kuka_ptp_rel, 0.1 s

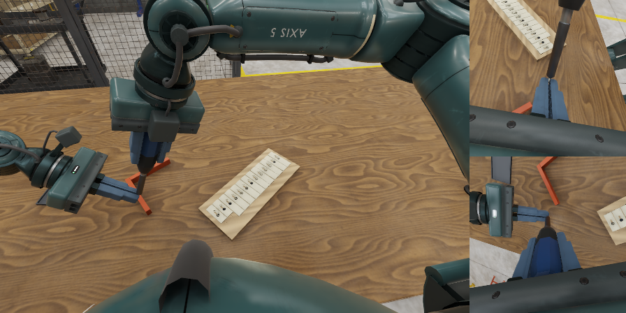R joints 103 17 -85 107 -79 70 -103, 368 88 233, 5 42 -91, 26 -88 -39, 28. L joints 66 68 -77 112 -52 59 -73, 377 154 115, -12 -79 -60, -99 16 -1, 2. Torso joints 307. Base. Camera 109 -13 476, 68 -12 -72, -17 -99 0

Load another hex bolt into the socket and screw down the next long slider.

R: GRIP(0.1)
L: GRIP(0.0)
